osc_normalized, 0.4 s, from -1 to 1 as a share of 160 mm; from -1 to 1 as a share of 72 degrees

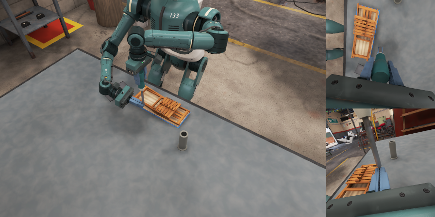R 492 118 869, -18 97 -18, 98 18 0, 2. L 491 129 1043, -1 0 -100, 100 1 -1, 34. Base. Camera 1038 621 1704, -53 -37 -76, -57 82 0

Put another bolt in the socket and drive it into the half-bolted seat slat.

[0.000, 0.000, 0.000, 0.000, 0.000, 0.000, 1.00, 0.002, 0.001, -0.029, 0.000, 0.000, 0.000, 1.00, 0.000, 0.000, 0.000]
